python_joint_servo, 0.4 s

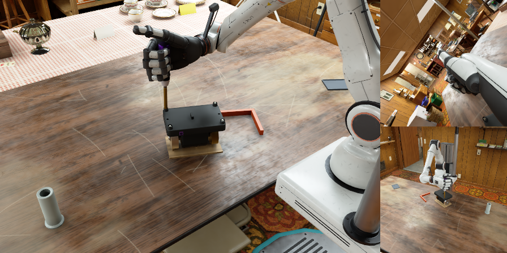R joints -8 27 107 55 108 -78, 485 353 315, -71 71 0, 71 71 -1, 0, tips 93 135 113, 32 64 100, 7 64 100, -17 59 97, -41 65 97. Torso joints 428. Camera -271 785 766, 66 -46 -60, -58 -82 0
arm.servo_j([-0.148, 0.465, 1.872, 0.958, 1.888, -1.364])
arm.gripper.move(0.000)
arm.move_thumb(0.093, 0.135, 0.113)
arm.move_index(0.032, 0.064, 0.100)
arm.move_middle(0.007, 0.064, 0.100)
arm.move_ring(-0.017, 0.059, 0.097)
arm.move_little(-0.041, 0.065, 0.097)
torso.move(0.428)

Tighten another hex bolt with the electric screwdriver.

arm.servo_j([-0.147, 0.474, 1.872, 0.958, 1.894, -1.370])
arm.move_thumb(0.091, 0.136, 0.113)
arm.move_index(0.032, 0.064, 0.097)
arm.move_middle(0.007, 0.065, 0.096)
arm.move_ring(-0.017, 0.058, 0.093)
